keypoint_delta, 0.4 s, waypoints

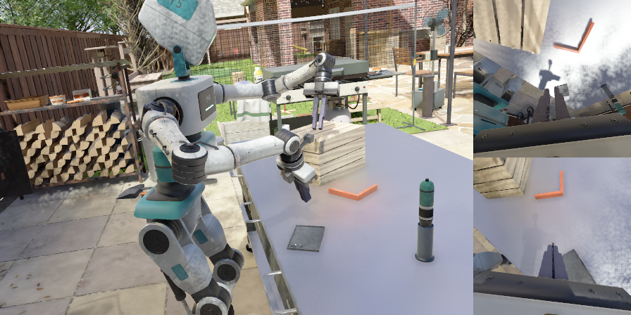R 169 517 1189, 24 86 45, 55 26 -79, 2. L 265 349 1444, -24 85 -46, 89 1 -46, 12. Base. Camera 1380, -3 29 96, 99 11 0

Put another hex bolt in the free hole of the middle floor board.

R516486535530439555532435569 L500509451503499498503500497 B500500500
